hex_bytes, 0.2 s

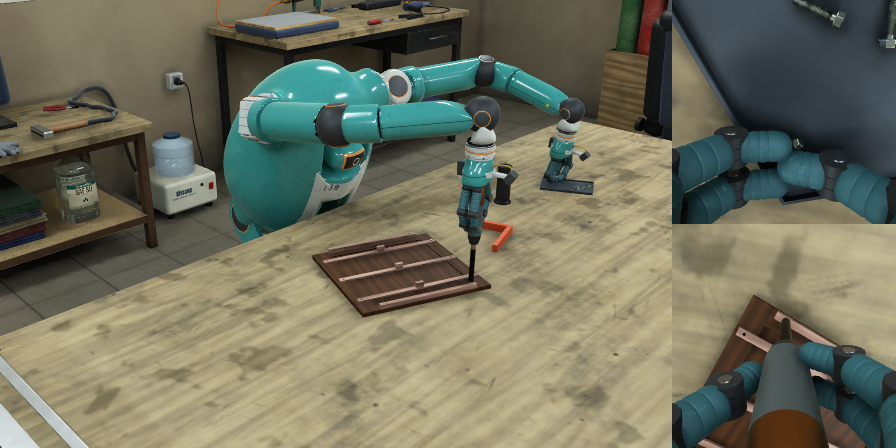R 287 647 1441, 1 100 0, -55 1 -83, 21, tips 0 -20 145, 12 17 146, -12 19 145. L 645 810 2106, -4 98 21, -71 12 -70, 0, tips 0 5 128, 12 -4 129, -12 -4 130. Base. Camera 813, 0 41 91, 100 1 0

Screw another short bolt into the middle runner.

8067F9819800800800F56800800800800800800800800800800800800800800800FFF800800800800800800800800800800800800
